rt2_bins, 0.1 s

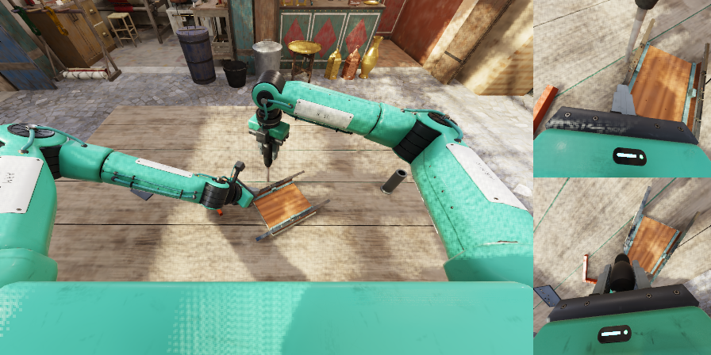R 565 -5 209, 0 0 -100, -51 -86 0, 37. L 520 42 53, 50 -51 -70, -71 -70 0, 0. Base. Head 0 52. Camera 130 1 640, 61 0 -79, 0 -100 0

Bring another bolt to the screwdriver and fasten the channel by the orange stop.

0 128 128 128 128 128 128 190 128 128 128 128 128 128 255 128 128 128 128 128
